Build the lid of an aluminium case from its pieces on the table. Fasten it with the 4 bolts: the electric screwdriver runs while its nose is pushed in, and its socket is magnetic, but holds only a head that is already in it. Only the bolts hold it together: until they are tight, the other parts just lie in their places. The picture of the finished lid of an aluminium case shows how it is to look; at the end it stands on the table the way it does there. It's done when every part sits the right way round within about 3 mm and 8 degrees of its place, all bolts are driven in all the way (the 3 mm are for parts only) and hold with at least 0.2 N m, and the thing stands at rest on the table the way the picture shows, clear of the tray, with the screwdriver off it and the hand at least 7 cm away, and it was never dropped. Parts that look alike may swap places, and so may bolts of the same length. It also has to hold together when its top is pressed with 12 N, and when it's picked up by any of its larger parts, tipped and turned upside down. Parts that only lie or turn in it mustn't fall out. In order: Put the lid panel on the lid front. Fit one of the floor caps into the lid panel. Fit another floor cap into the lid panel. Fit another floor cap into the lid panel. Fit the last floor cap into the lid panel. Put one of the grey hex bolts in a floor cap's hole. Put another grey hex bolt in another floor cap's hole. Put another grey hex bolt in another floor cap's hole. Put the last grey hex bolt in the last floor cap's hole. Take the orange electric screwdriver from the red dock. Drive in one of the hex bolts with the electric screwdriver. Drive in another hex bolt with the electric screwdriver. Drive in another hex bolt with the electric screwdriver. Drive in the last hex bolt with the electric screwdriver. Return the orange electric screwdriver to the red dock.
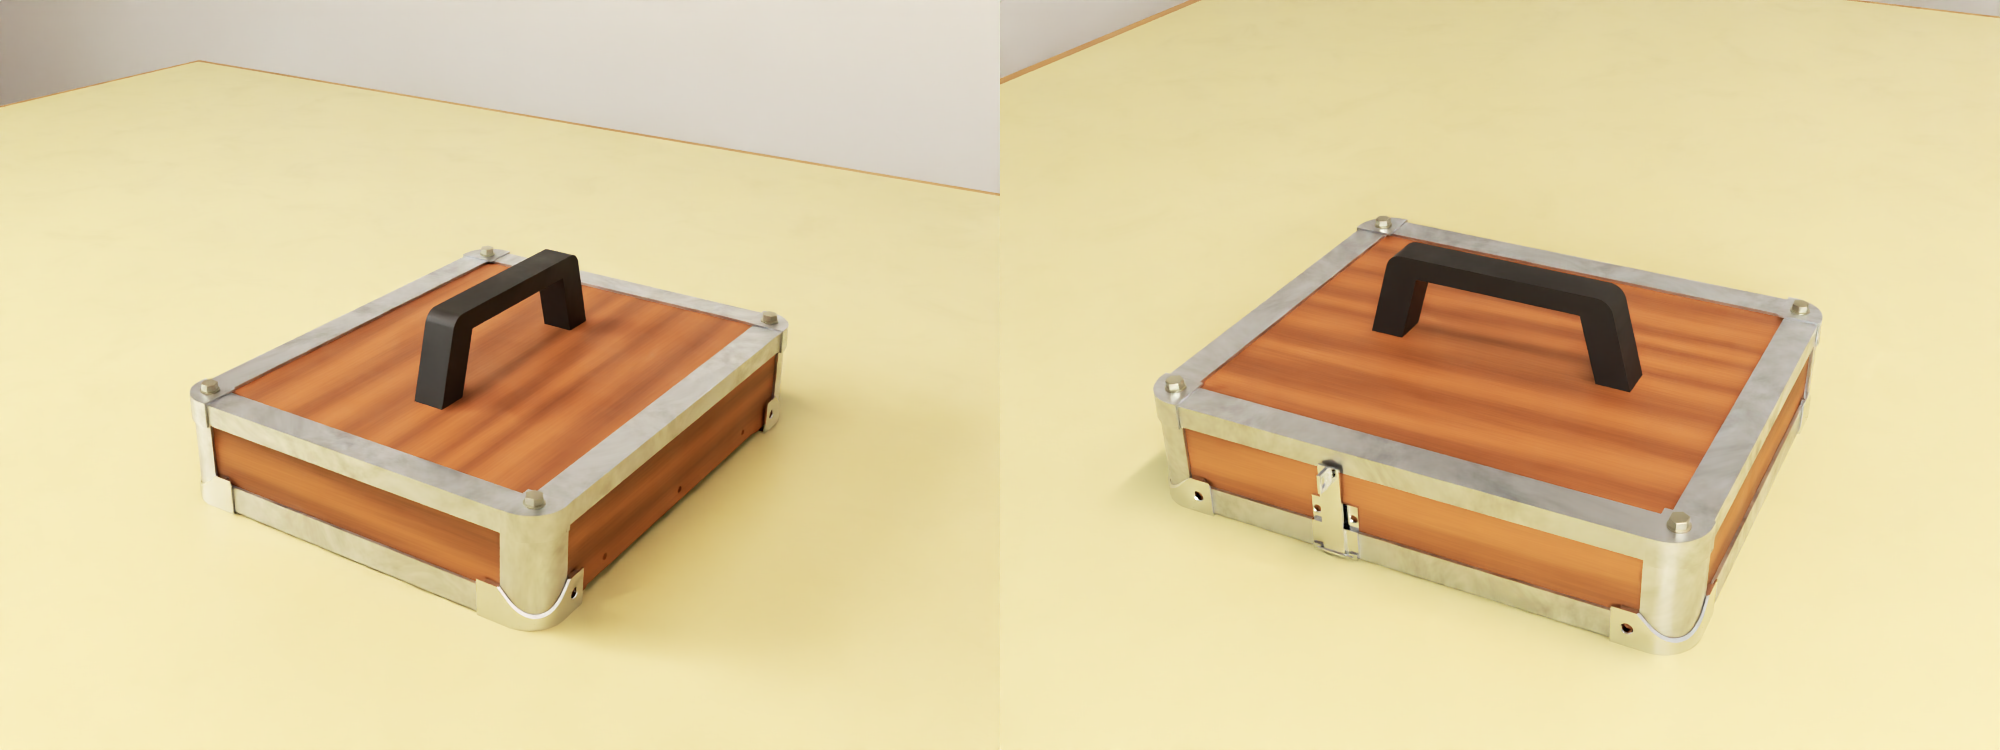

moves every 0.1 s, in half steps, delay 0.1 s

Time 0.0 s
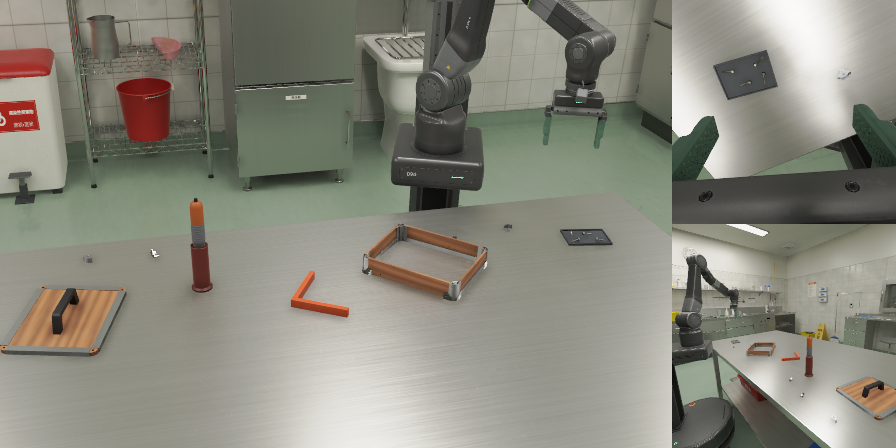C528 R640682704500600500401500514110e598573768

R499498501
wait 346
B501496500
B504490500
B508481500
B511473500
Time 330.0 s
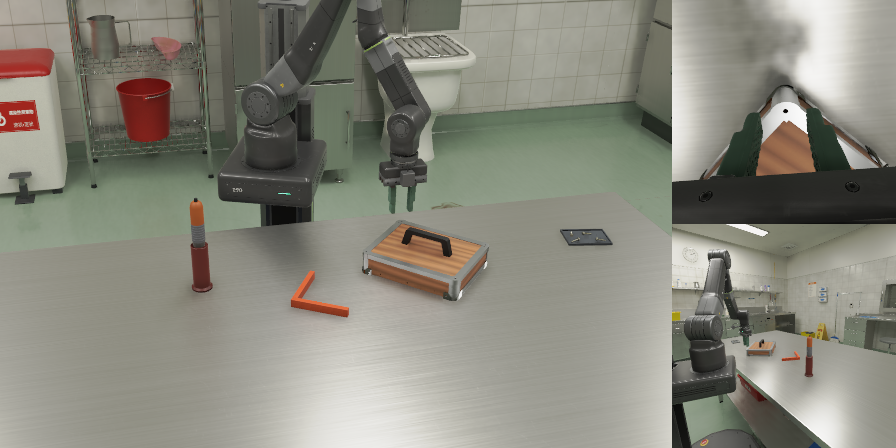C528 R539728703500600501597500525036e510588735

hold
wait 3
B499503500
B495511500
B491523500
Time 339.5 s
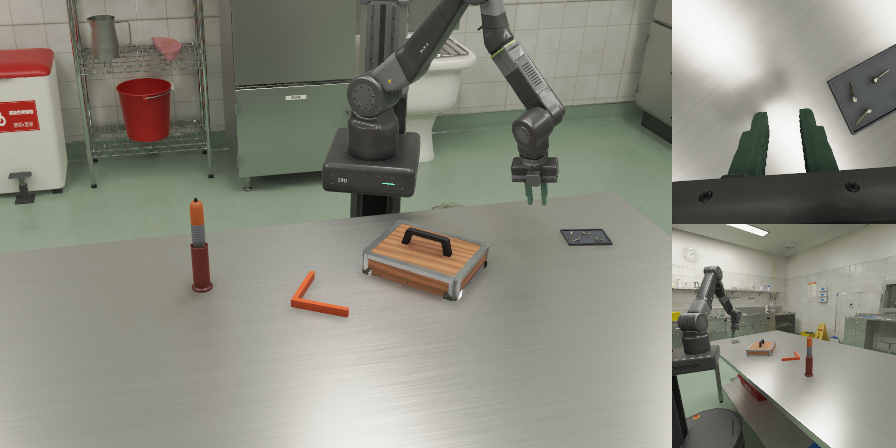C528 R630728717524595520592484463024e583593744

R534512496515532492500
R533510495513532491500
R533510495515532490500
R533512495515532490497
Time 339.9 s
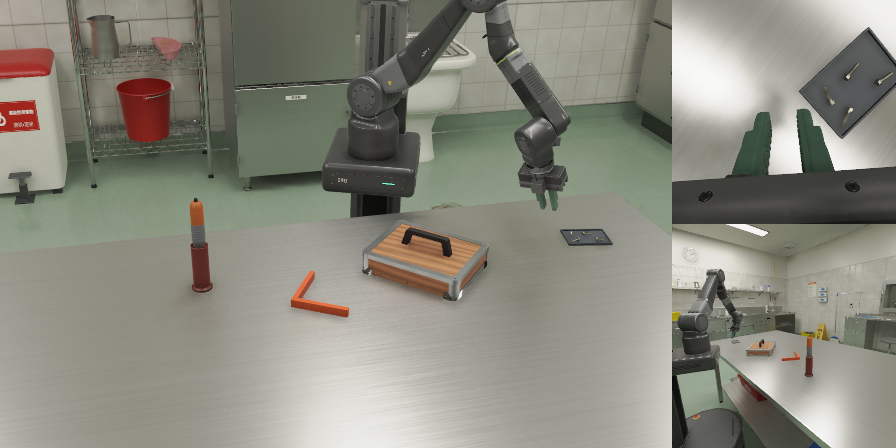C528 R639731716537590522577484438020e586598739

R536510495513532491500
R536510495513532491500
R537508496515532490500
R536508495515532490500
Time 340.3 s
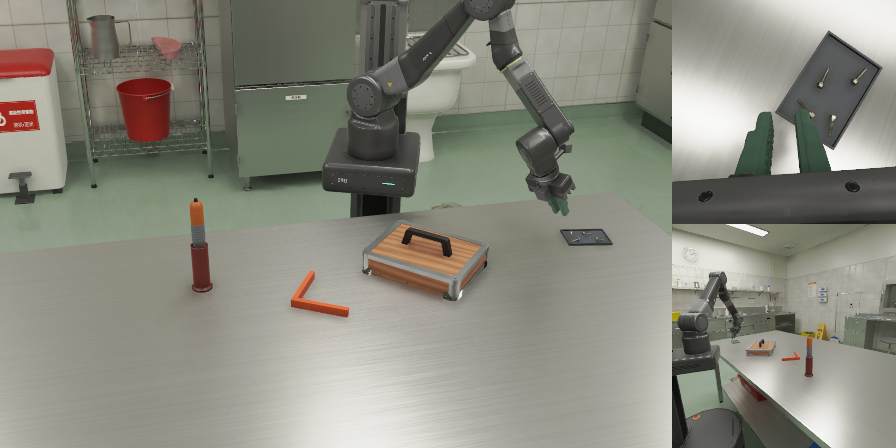C528 R647734715548585521559487420017e589601736

R536508495513532491500
R536508495513532491500
R536512495515532490500
R534512493515532490500
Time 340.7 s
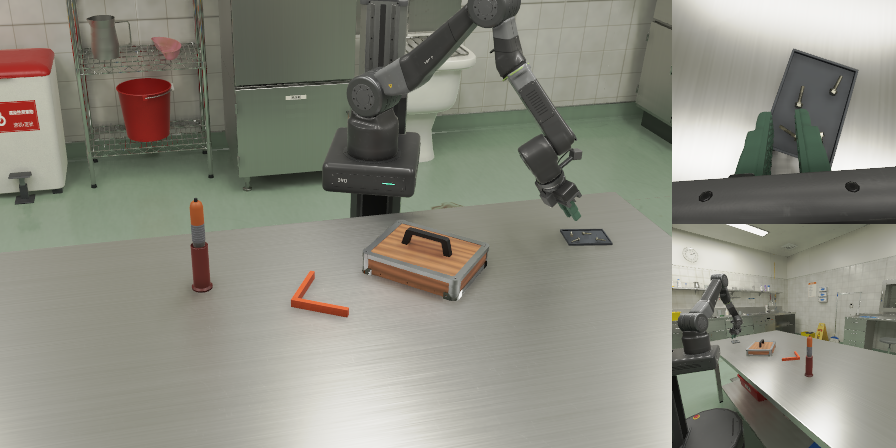C528 R655736713559579517537493407017e591605733

R533514495513530491500
R529516496512526492500
R521518497507520493500
R511518498504512496500
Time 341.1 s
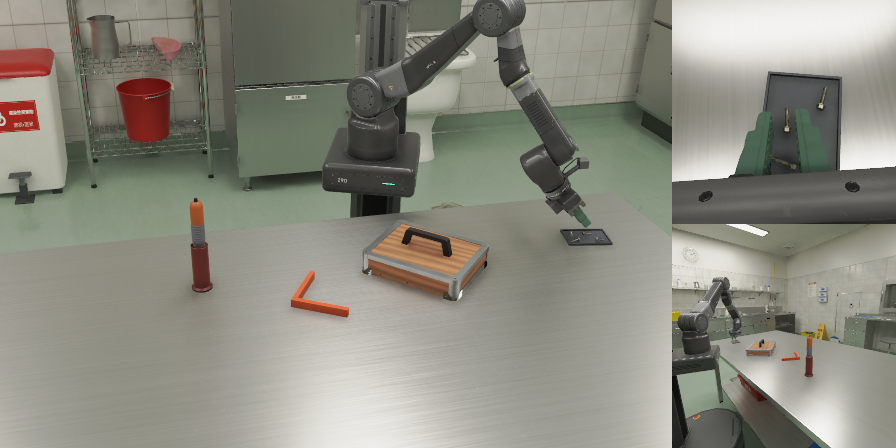C528 R662740712566575511518499402017e594610731

R504514499503506497500
R500508500
R499502501
hold
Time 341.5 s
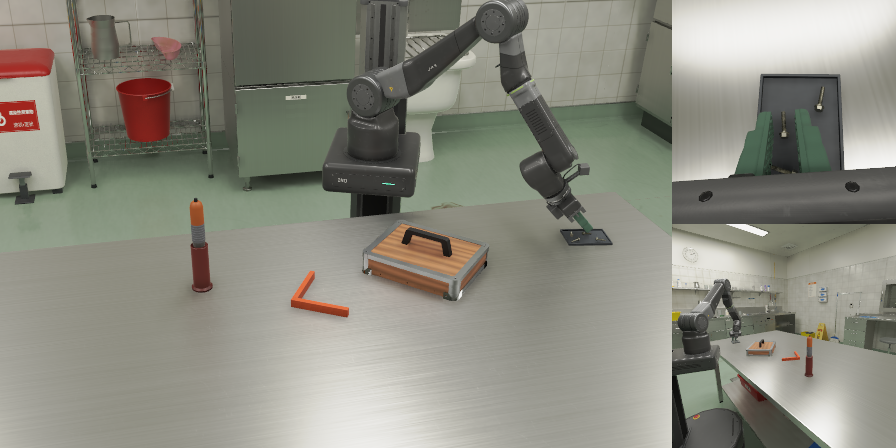C528 R662742711567574511516500401017e595612730

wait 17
R499500501
R500502503
R499504501500502500500
R499508501
R497510503
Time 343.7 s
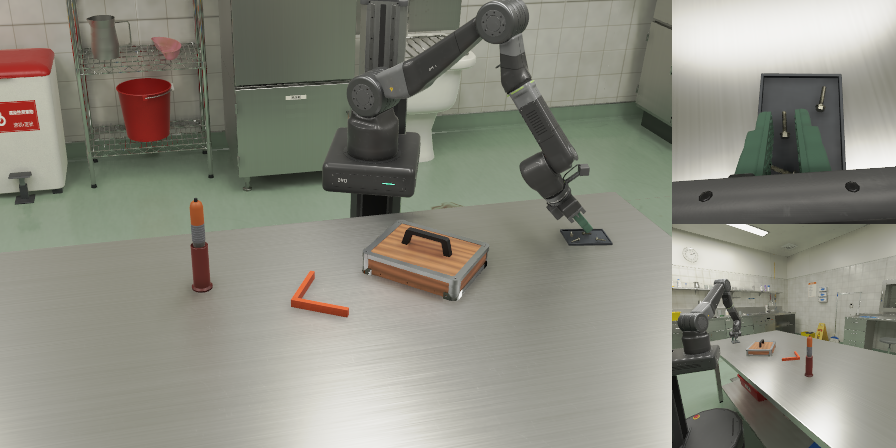C528 R663743712567574510515500401017e596612730

R497510503499502499500
R497508503
R499506501
hold
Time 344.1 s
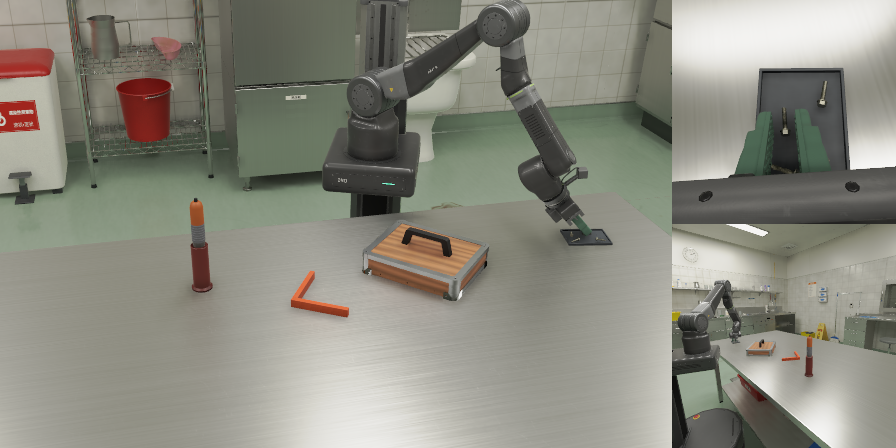C528 R662746712567573509514500401017e596614729

R500502500
hold
hold
R499498501500500500495
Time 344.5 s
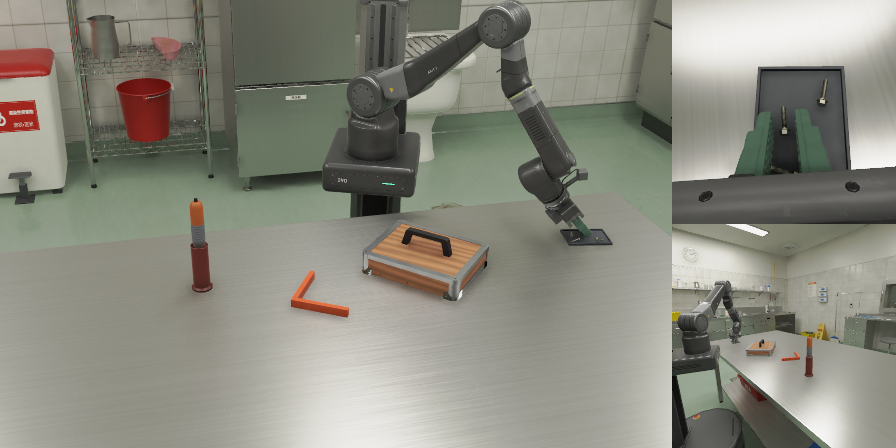C528 R663746712567573509514500401017e597615729

hold
hold
hold
R499500501500500500497
hold
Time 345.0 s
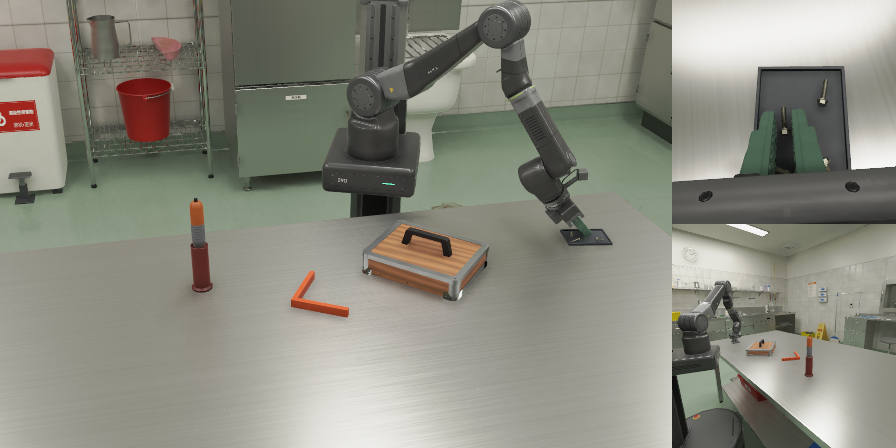C528 R663746712567574509514500401012e597615729

R499500501500500500497
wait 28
R499498501
R500494500
R500488500
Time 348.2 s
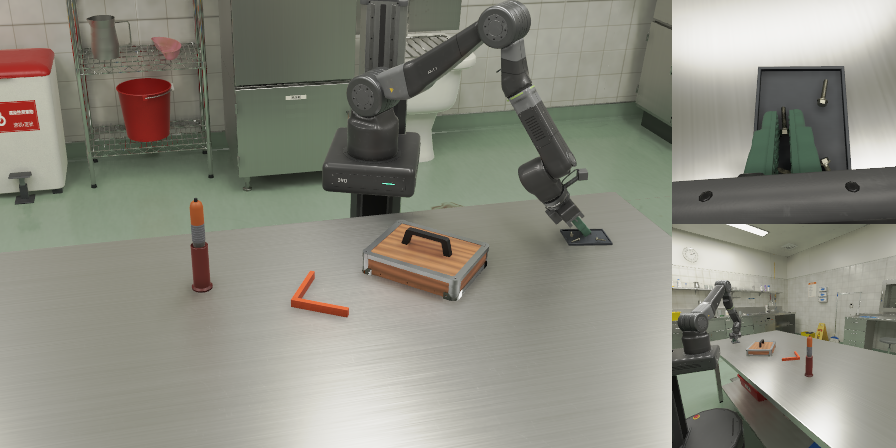C528 R662746712567574509514500401008e597615729

R496478498
R490474498498500504500
R479472492497498511500
R468474485495496518500
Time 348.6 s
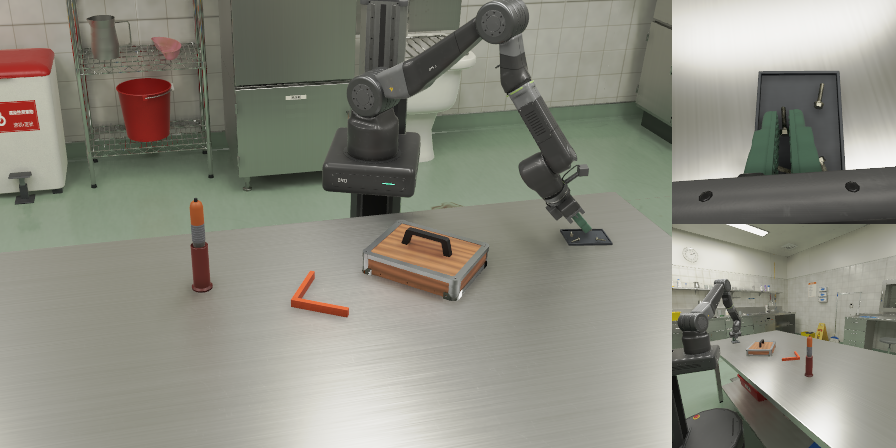C528 R662743711566574509514500401008e595612730

R455480476494496527500
R445484471493496531500
R441486467490496533500
R439486468490496533500
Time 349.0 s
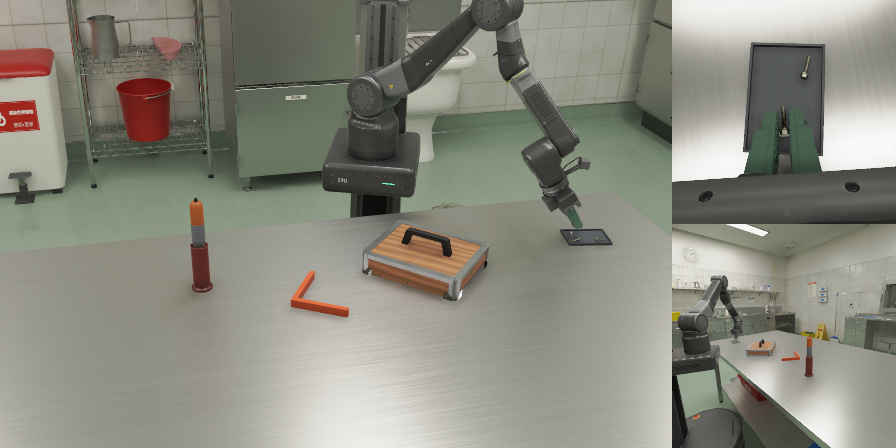C528 R651738706550586508518498402008e592604736

R438486470491494535500
R435488469489494536500
R435490467489494536500
R437490465489496536500
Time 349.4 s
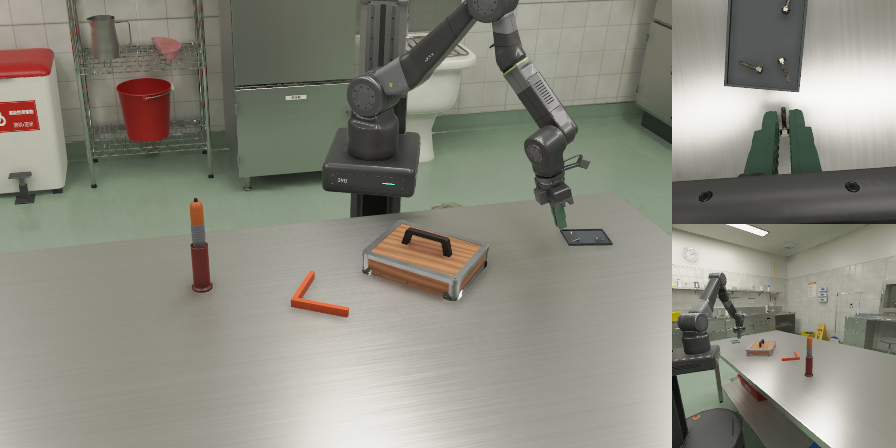C528 R638735699526596503523497403008e590601738

R437490468491496535500
R437488471491494535500
R437488471489494536500
R438488470489494536500
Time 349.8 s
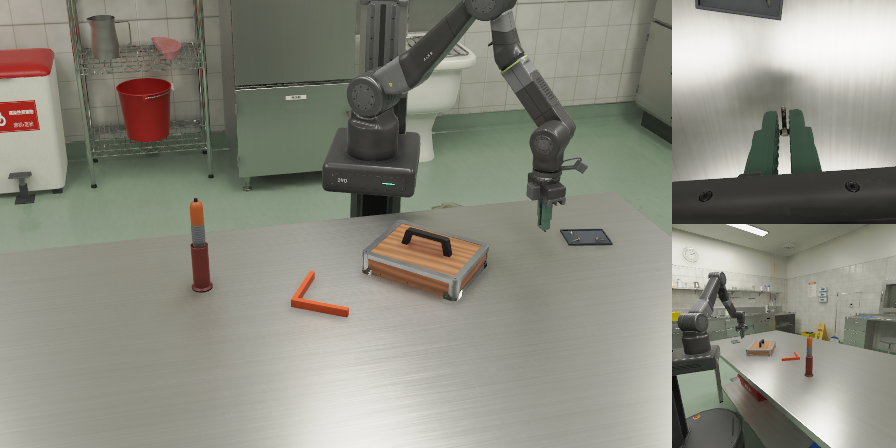C528 R625733692501600498527498404008e589601737

R437488468491494535500
R435488467491496535500
R434488468491496535500
R435488469490494533500
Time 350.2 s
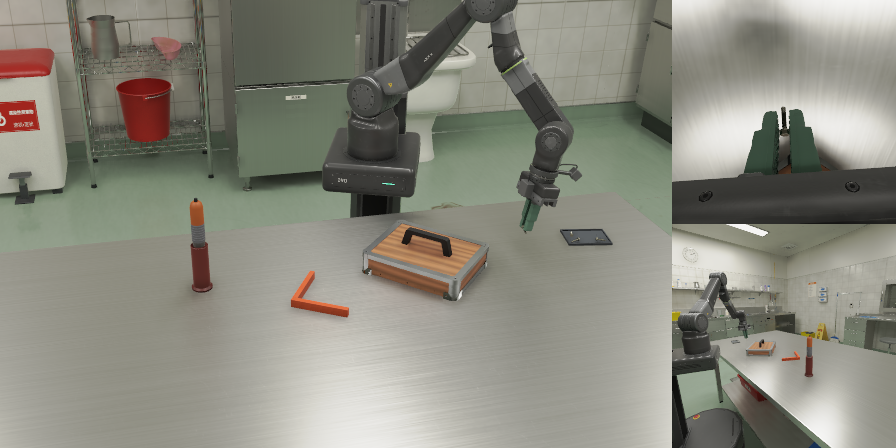C528 R612731686476597491531499405008e590602735

R435488469490494533500
R437486468491494535500
R439488471491494535500
R443490473491494532500
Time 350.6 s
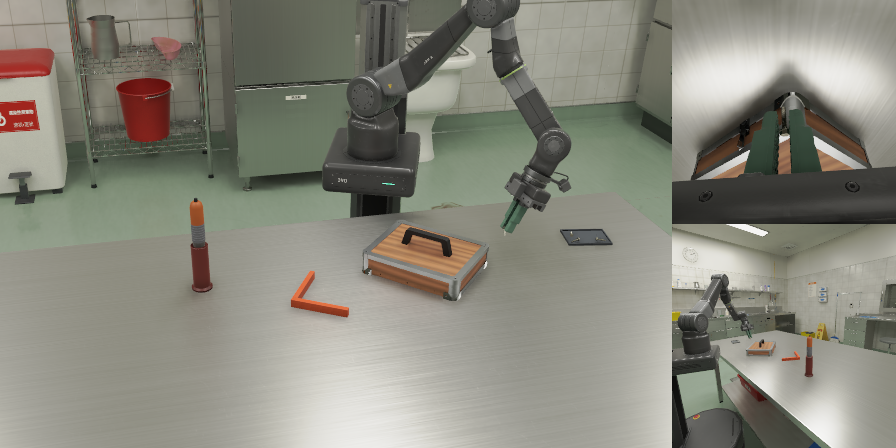C528 R599728679453587484536502407008e591605732

R454498479493496525500
R468504483495498518500
R481508490
R492510497
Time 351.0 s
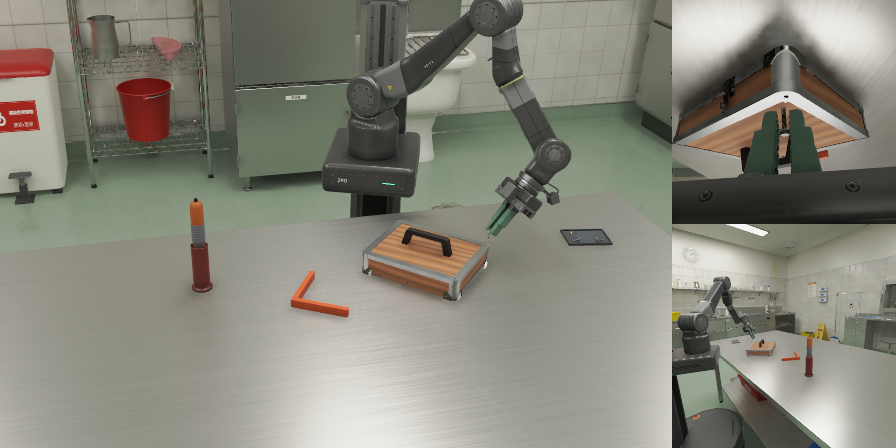C528 R590728674440577479538504407008e592609729

R496508501499500501500
hold
hold
R499500501
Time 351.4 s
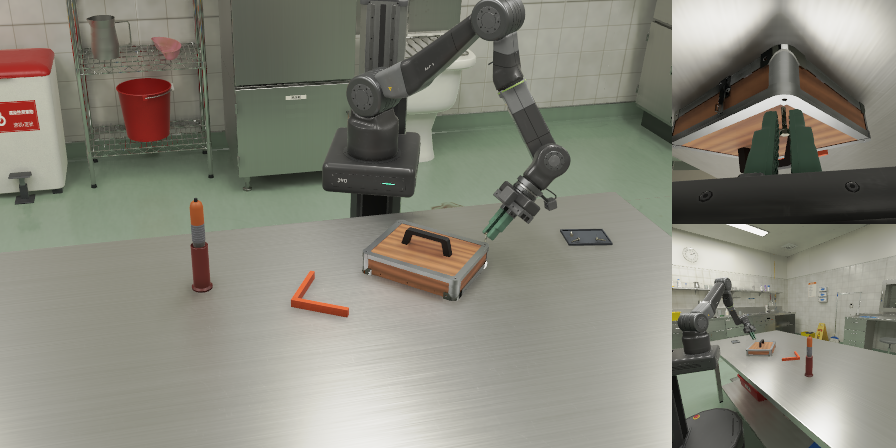C528 R589730674439576478538504407008e593610728

hold
hold
R499498501
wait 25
R499500501
R499502501
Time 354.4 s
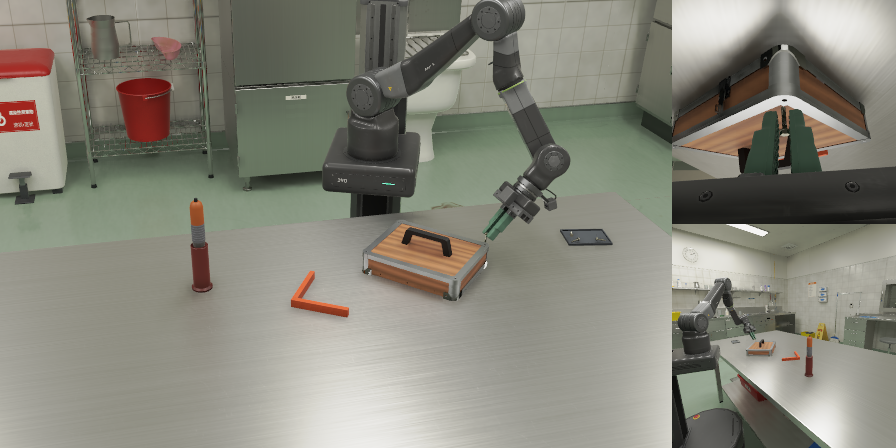C528 R589730674439576478538504407008e593610728

R497502500
R497504500
R499504501
R499504501
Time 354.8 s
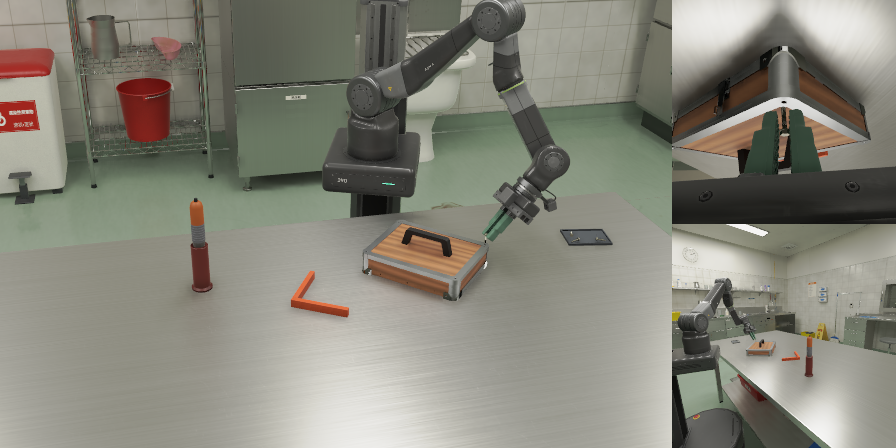C528 R589731674439576478537504407008e593611728

R499504501
hold
R499502501
hold
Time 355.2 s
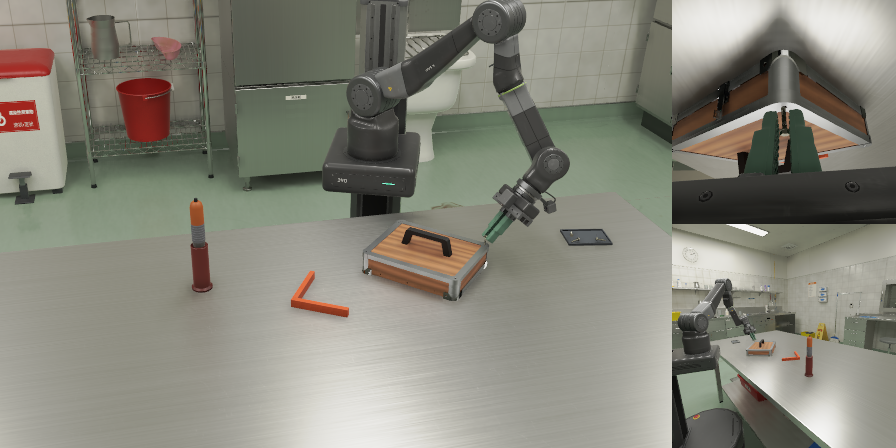C528 R589732674439576478538504407008e593612728

R500502500
hold
hold
hold
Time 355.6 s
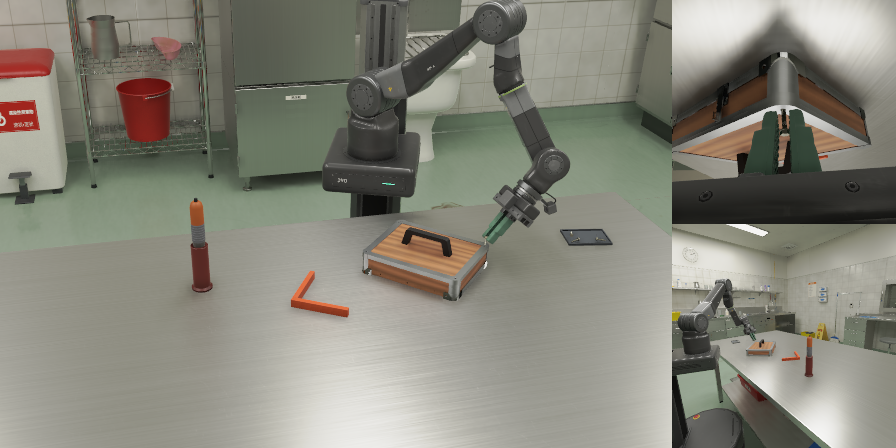C528 R589732674439576478538504407008e594612728

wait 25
R499500501
R499502501
R499504501
hold
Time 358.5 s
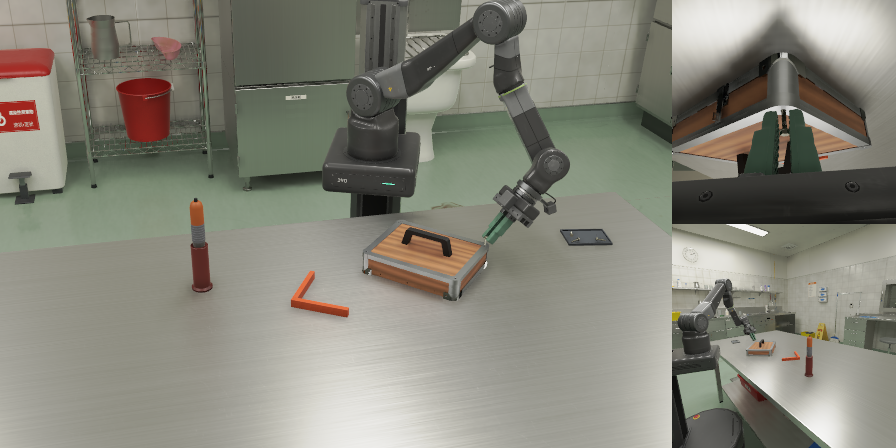C528 R589733674439576478538504407008e594612727

R499502501
hold
hold
hold
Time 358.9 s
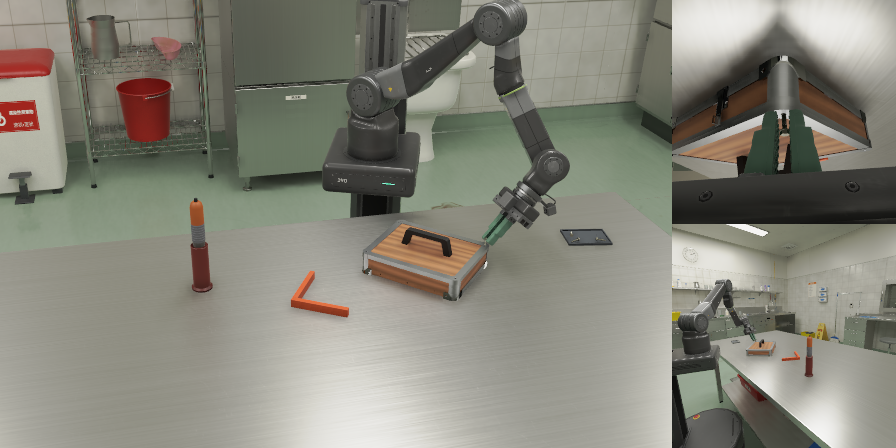C528 R589733674439576478538504407008e594613727

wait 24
R499500501500500500508
hold
hold
hold
hold
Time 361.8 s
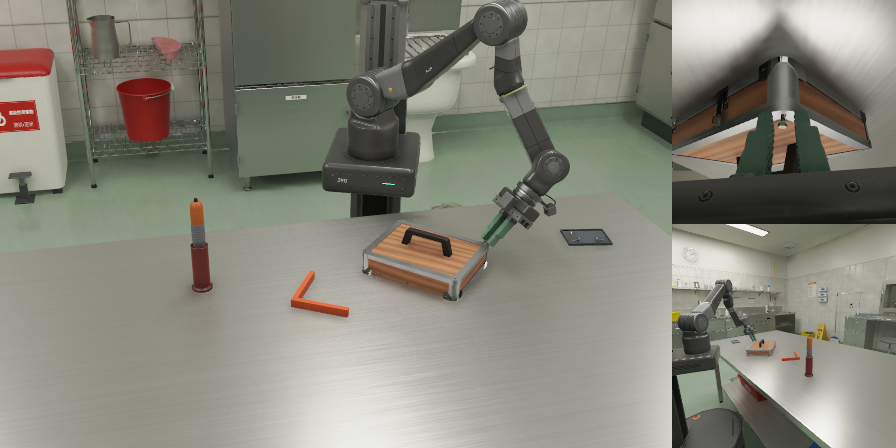C528 R589733674439576478538504407016e594613727

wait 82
R499494501
R499490501
R501484501
R507478505500500500503
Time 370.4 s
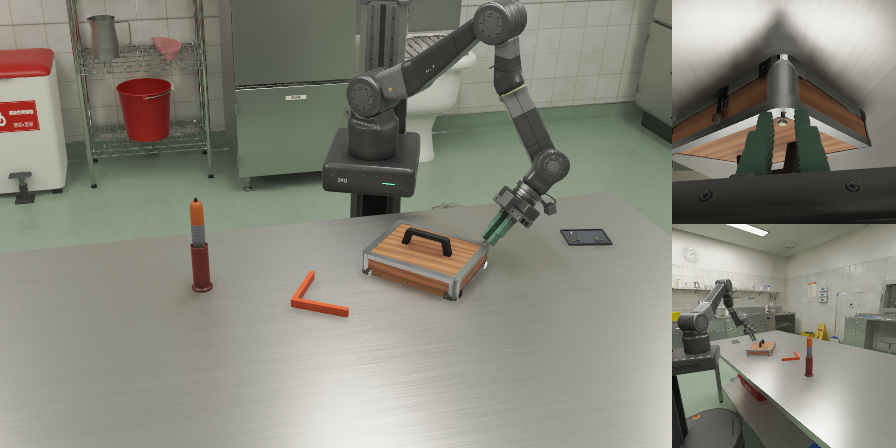C528 R589732674439576478538504407016e593612728

R525480513
R544486522499498501500
R567498534
R584510543497498500494
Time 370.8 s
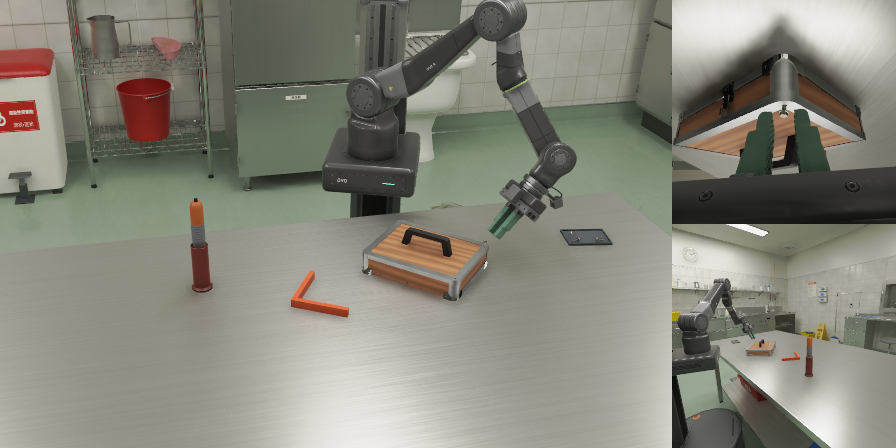C528 R597729677439576477538503408019e597612733

R594516548497498500500
R595518549497498500500
R595518549499498501500
R596520548499498501500
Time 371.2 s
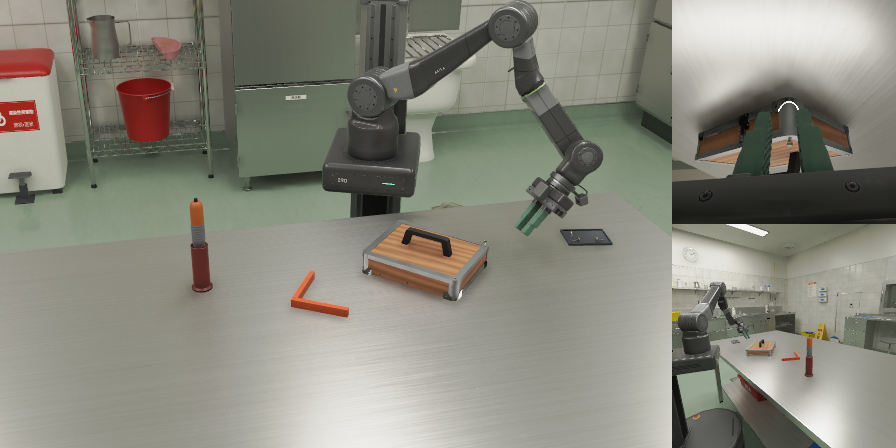C528 R614732685439575475539502408014e605618739

R597518545497498500500
R595516541497498500500
R591518542
R585522542500498500500
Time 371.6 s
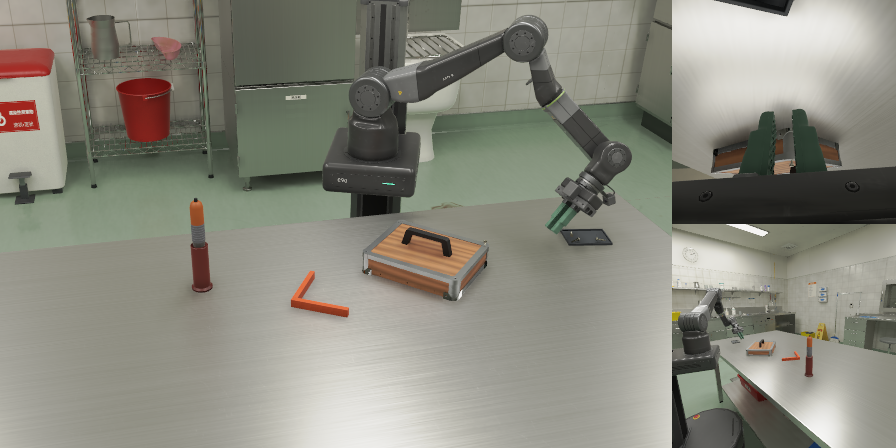C528 R638736696438574473541501409013e618633749

R570524537497498500500
R551524527497498500500
R529518514
R510512505
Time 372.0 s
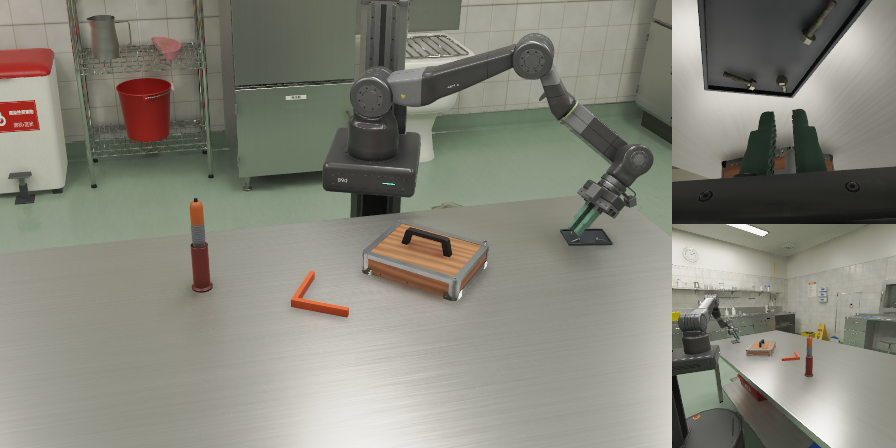C528 R652741702438573471542500409013e623644753

R501506501
R499504501
hold
hold
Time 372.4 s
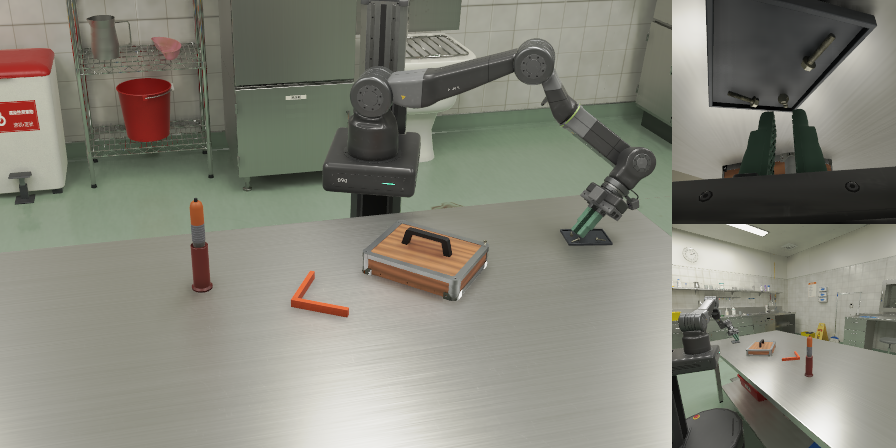C528 R653743703439573471542500409013e624645753

hold
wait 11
R500502500
R499504499500498500500
R499506499
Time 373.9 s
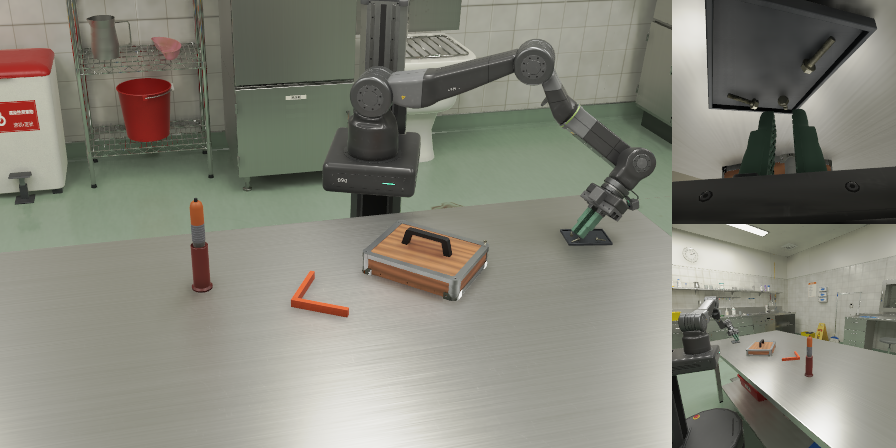C528 R653743703439573471542500409013e624645753

R497508500501498499500
R499510501501498499500
R499508501500498500500
R499506501
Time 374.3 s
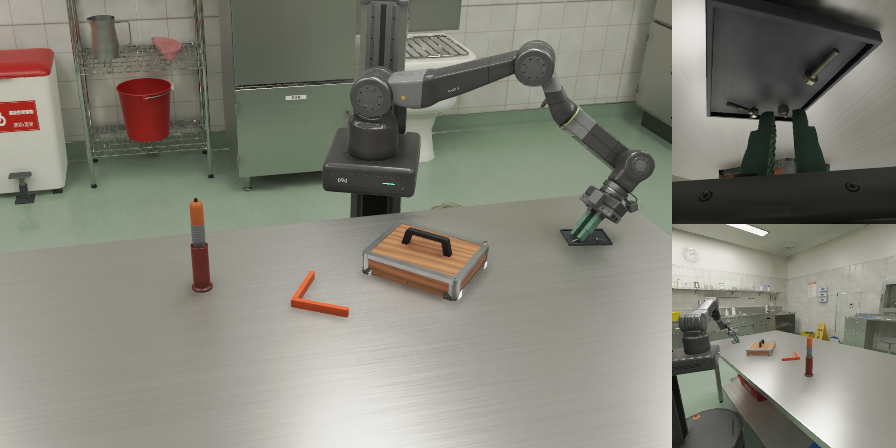C528 R653746703439574470544500410013e624646753

hold
R497502500
hold
hold
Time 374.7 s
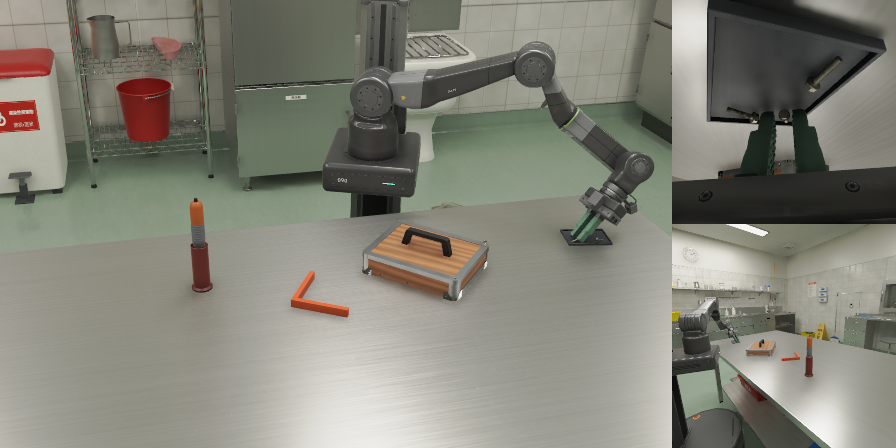C528 R653746703439574470544500410013e624646753

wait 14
R497498500500500500496
hold
hold
hold
hold
hold
hold
R499498501500500500497
hold
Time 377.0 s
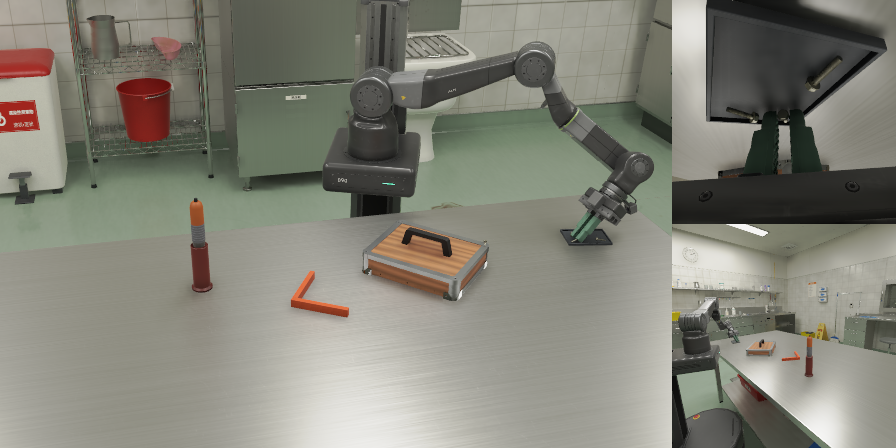C528 R653746703439574470544500410009e624646753

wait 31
R499496499
R497492500
R496484498500500497500
R492476494
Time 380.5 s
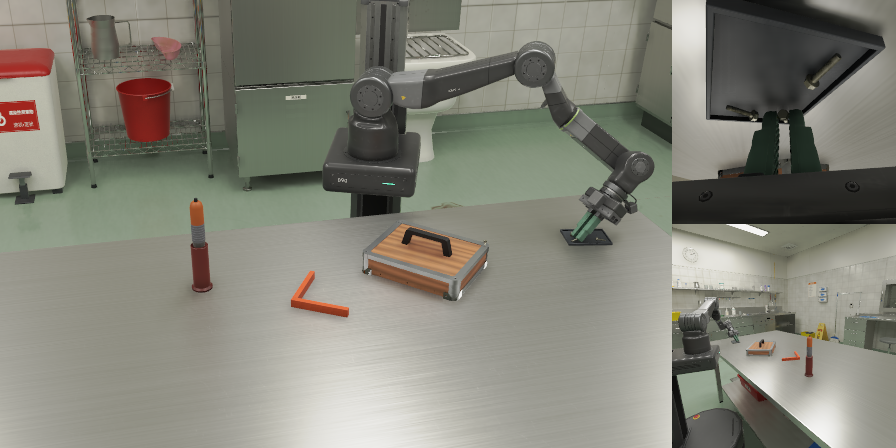C528 R653746703439574470544500410008e624646753

R482470486502502493500
R469472477505504485500
R453476462507506478500
R436482450509508471500
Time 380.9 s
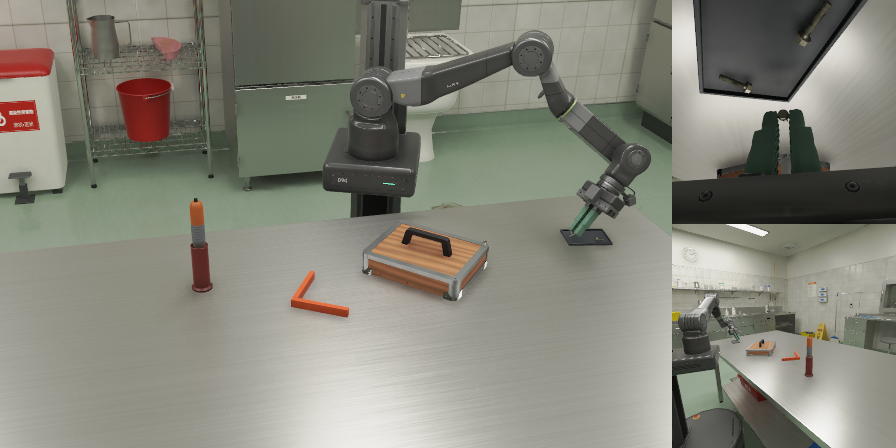C528 R648740699445579473542499409008e618633749

R428486443510510467500
R425488443510510467500
R424488445510508467500
R423486443509508465500
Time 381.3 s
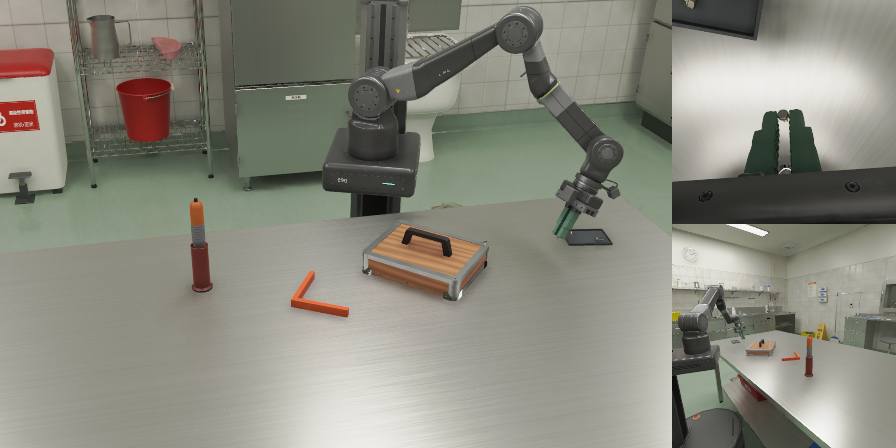C528 R633737687464592482535496407008e604616738

R418484441508508466500
R418484441509508468500
R421484442510510467500
R423486440510510467500
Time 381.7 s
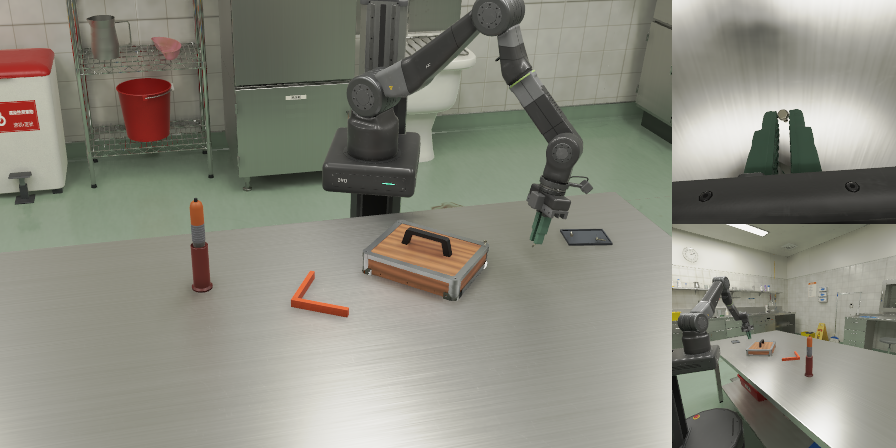C528 R616734675487599490528494404008e587605728

R427486442510508467500
R430482445509508465500
R431480446508510466500
R431482446509510468500
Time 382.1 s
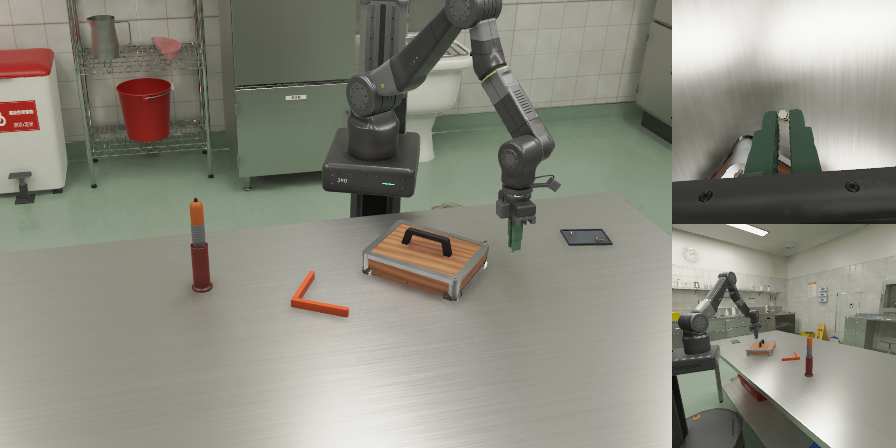C528 R601731662512599497520494402008e570601718

R428488446510508467500
R421492444510508467500
R420494446510508467500
R424492447509508465500
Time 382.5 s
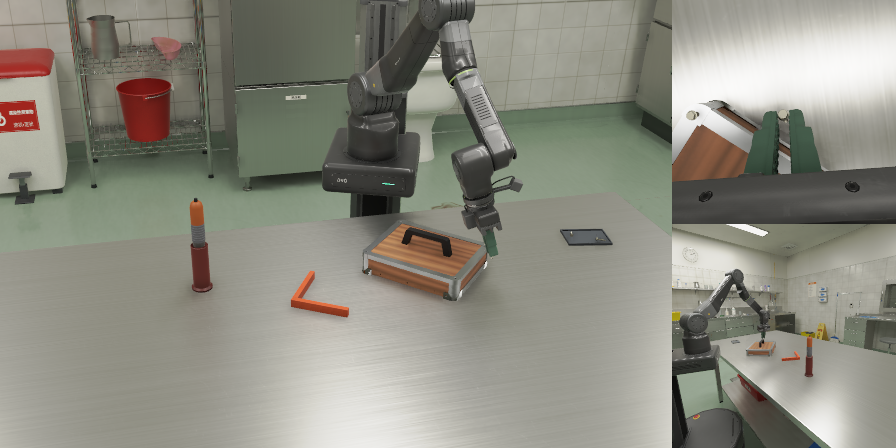C528 R585729650536593502512497401008e552602706

R427490448509508465500
R429492448509508468500
R440496454509508474500
R458504465505506479500
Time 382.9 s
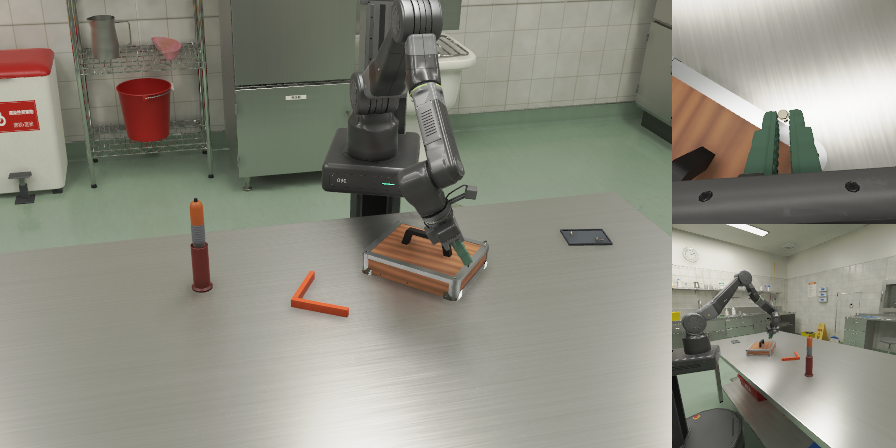C528 R570728639558581505506502400008e536609696

R476508479502504487500
R489508491500502494500
R496504498
R497502500
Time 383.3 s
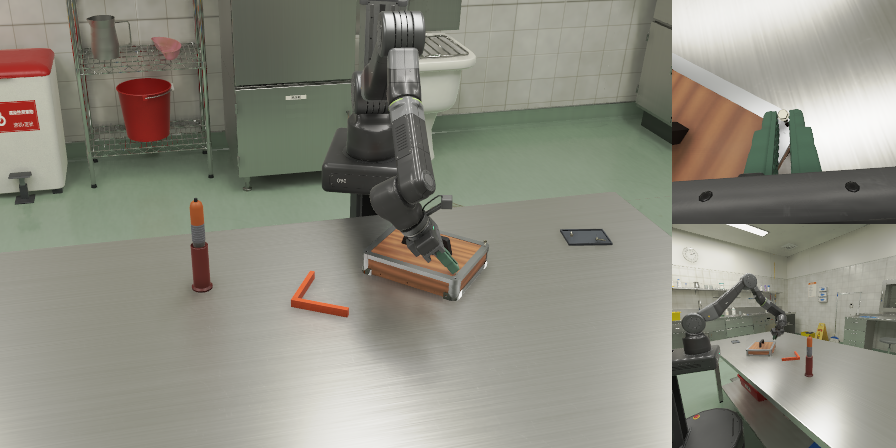C528 R565729635564576505504503400008e532613693

hold
hold
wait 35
R500500503
hold
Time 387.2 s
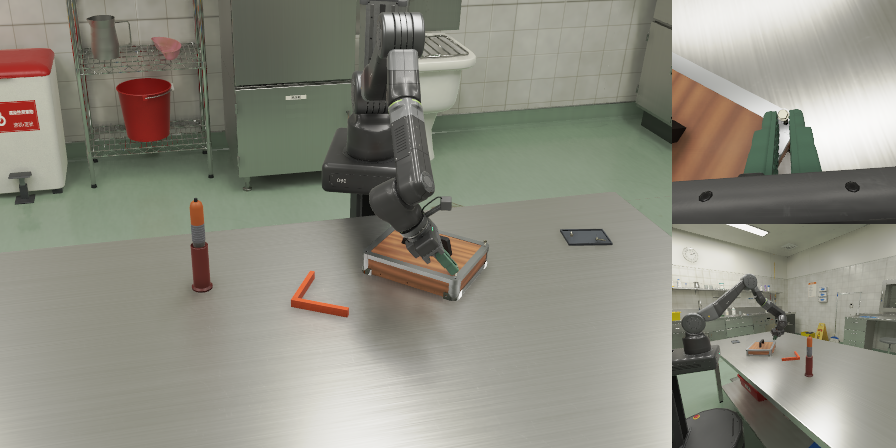C528 R565730634564576505504503400008e532613693

R500502503
R500504503
R498504504
R498504504
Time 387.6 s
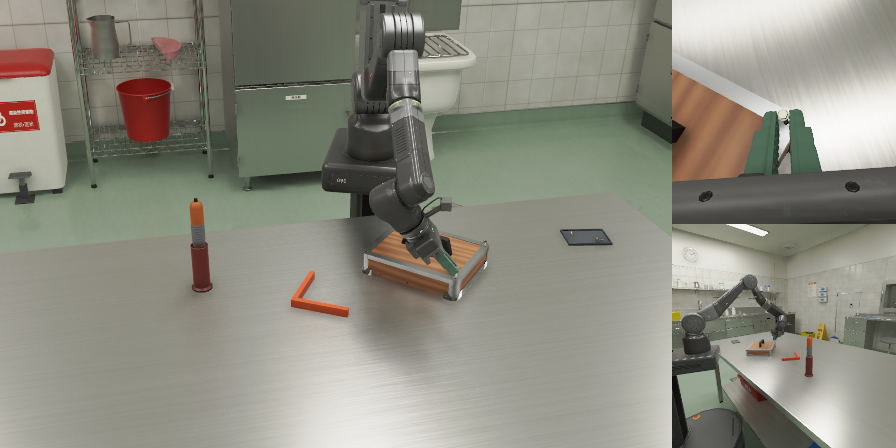C528 R565731635564576505504503400008e532614692

R497502503
R499502501
R499502501
hold
